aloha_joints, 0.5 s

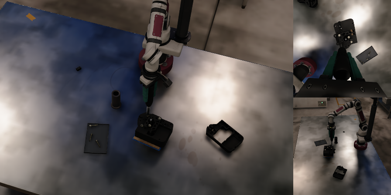R joints -9 16 103 -19 72 109, 368 63 218, 0 1 -100, 87 -50 0, 32. Camera 1371 277 1568, -59 -13 -80, -29 96 5
[-0.164, 0.285, 1.790, -0.340, 1.254, 1.907, 0.40]

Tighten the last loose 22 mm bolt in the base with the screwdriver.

[-0.166, 0.298, 1.813, -0.332, 1.212, 1.926, 0.00]
